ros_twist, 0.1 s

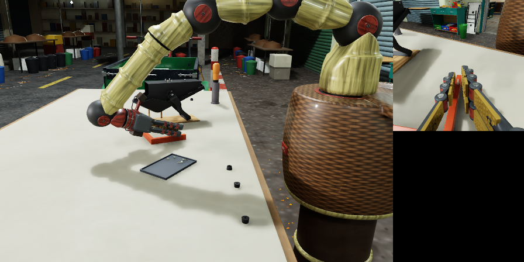R 564 -117 46, -76 -55 -34, -59 81 1, 13. Base. Camera 467 969 400, 2 -95 -31, -100 -2 1

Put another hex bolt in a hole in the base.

twist: {linear: {x: -0.001, y: 0.001, z: -0.016}, angular: {x: -0.15, y: 0.21, z: -0.02}}
gripper: {position: 0.013}
cmd_vel: {linear: {x: 0.000, y: 0.000}, angular: {z: 0.00}}
